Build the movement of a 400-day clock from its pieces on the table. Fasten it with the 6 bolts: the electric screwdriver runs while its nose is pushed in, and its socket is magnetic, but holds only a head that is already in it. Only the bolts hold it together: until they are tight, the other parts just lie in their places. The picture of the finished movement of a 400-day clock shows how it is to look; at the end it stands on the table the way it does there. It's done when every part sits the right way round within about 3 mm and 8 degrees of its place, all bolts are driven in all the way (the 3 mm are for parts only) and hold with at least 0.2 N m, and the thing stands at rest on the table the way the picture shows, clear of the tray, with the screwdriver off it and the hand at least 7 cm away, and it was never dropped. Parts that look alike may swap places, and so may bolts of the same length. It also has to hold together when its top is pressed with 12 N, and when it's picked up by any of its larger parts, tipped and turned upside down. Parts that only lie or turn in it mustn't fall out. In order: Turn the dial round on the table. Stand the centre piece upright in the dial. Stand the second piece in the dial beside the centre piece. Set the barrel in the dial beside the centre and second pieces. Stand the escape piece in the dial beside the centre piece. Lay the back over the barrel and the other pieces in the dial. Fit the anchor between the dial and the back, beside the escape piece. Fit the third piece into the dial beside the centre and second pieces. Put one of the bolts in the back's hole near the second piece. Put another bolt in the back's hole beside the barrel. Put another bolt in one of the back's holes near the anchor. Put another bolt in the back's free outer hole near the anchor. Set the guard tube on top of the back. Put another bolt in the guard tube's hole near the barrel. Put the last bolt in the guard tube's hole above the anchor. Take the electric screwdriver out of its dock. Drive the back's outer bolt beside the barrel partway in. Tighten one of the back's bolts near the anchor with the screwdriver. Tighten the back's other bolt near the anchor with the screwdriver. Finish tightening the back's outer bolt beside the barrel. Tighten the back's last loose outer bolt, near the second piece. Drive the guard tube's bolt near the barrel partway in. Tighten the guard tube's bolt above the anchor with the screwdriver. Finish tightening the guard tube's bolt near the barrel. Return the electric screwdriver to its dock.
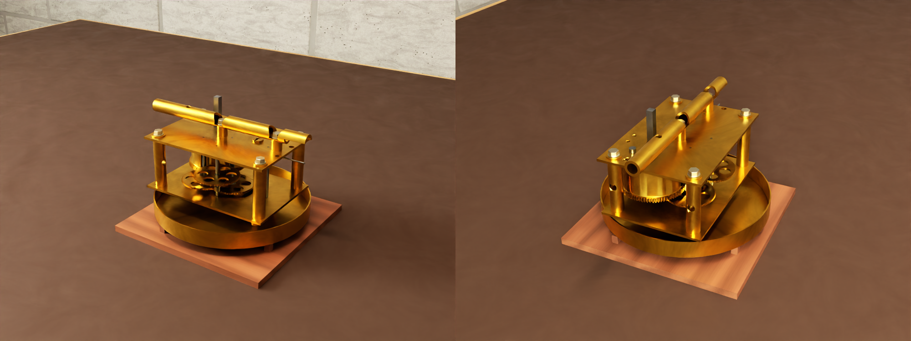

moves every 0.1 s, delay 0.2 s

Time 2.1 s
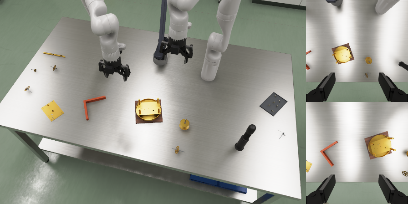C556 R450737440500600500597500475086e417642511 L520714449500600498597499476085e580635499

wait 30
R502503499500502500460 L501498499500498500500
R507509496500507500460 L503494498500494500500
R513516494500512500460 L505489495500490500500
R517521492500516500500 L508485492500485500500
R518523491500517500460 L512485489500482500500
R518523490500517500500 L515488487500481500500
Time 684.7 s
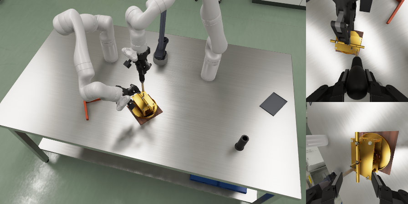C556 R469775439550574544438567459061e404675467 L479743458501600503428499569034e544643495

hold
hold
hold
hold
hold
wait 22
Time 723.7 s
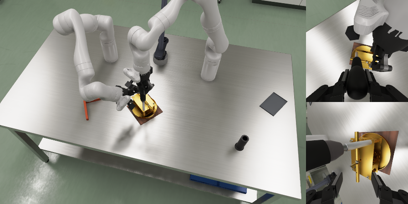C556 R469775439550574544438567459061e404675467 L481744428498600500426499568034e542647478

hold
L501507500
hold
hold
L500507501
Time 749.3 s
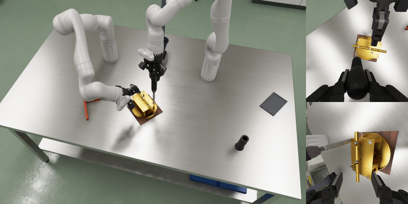C556 R469775439550574544438567459061e404675467 L496743447497598480429512569034e565637495

hold
hold
hold
hold
hold
L500500500501500500500
L500499500500500500500
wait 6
L500499500
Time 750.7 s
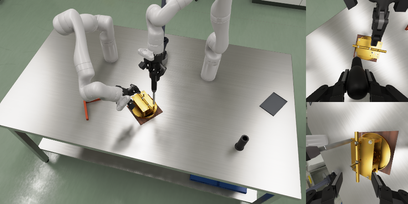C556 R469775439550574544438567459061e404675467 L496743447497598480429512569034e565637495

L500497500501500500500
L500495499502500500500
L500493496504499500500
L500494492506499500500
L499494490506500500500
L500495489507500499500
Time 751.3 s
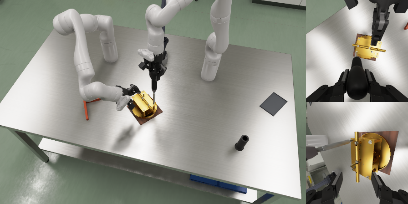C556 R469775439550574544438567459061e404675467 L496741446497599484428509569034e565637495

L500494489507500499500
L501494488507499499500
L500495489507500500500
L500496492505500500500
L500498496
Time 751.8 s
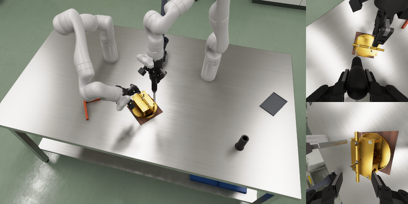C556 R469775439550574544438567459061e404675467 L496738440498600497428501569034e560639489

hold
L500499500500500500500
L500499500
hold
Le502500495
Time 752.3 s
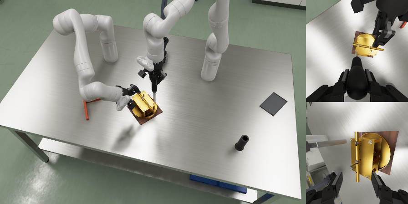C556 R469775439550574544438567459061e404675467 L496738438498600500428499570034e559640486

hold
hold
hold
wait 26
L501500499501500500500
L502502495502500502500
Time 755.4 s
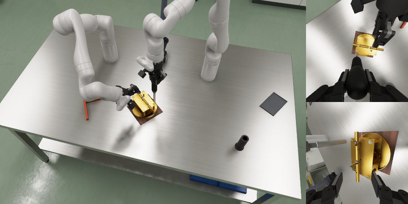C556 R469775439550574544438567459061e404675467 L496738438498600500428499569034e559640485

L503504492503500503500
L503505492503500503500
L502505495502500503500
L502503497
L501501499
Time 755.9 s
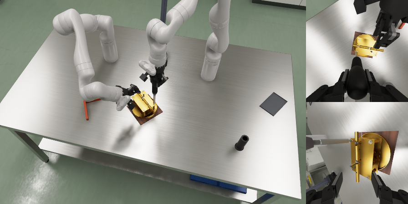C556 R469775439550574544438567459061e404675467 L497740435495600504428493570034e560640483

L500499499500500500500
hold
hold
hold
hold
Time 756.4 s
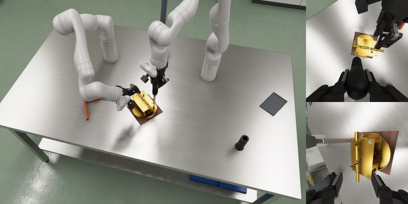C556 R469775439550574544438567459061e404675467 L497741435494600505428492569034e560640482

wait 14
L499499501
hold
hold
hold
hold
hold
hold
hold
L501499500
hold
hold
hold
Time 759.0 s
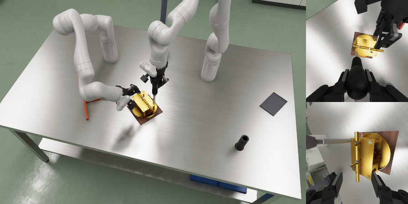C556 R469775439550574544438567459061e404675467 L497741435494600505428492569034e560640482

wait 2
L500500500
L500501500
L500502500
L500502500
L500501500501490500500
L500500500501476499500e492500509
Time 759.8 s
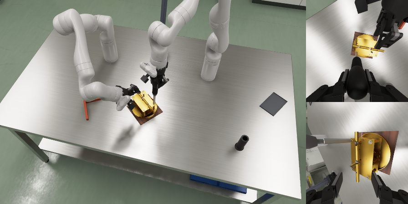C556 R469775439550574544438567459061e404675467 L497741435494600505428492569034e560640482

L499500500501468498500e486500515
L499500501501467498500e484501517
L499500501501467498500e484501516
L500499500501477499500
L500499500500503500500
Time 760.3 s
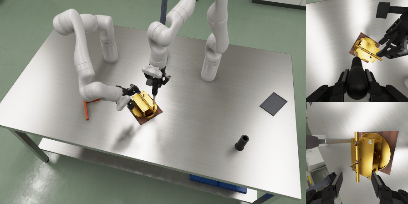C556 R469775439550574544438567459061e404675467 L497742435493600504407492535034e555640487

L500499500499524501500e510499490
L500499500499532501500e515499484
L501499499499533502500e516499483
L501499499499533502500e515500484
L501499499499533502500e515501483
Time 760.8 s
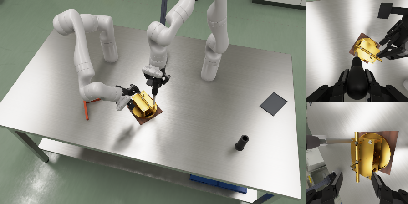C556 R469775439550574544438567459061e404675467 L497742435494600504410493543034e556640486

L501499500499534502500e514502482
L501499499499534502500e515503480
L500500499499534502500e514504478
L500500499499530501500e511504481
L500499500499523501500
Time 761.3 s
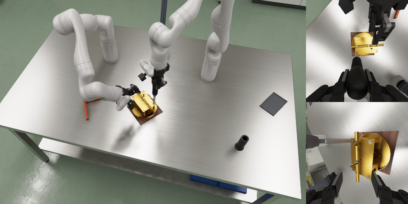C556 R469775439550574544438567459061e404675467 L497742435494600505452492588034e564641477

L500499500500504500500e498500502
L500500501501482499500e490497513
L500499501502469498500e487496521
L499499502501466498500e486496521
L499499501501466498500e486498519
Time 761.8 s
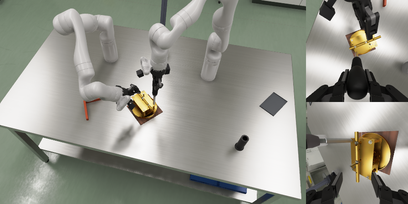C556 R469775439550574544438567459061e404675467 L497742435494600506471492595034e565641474

L500499501501473499500e489499515
L500500500501485499500
L500500500500496500500
hold
hold
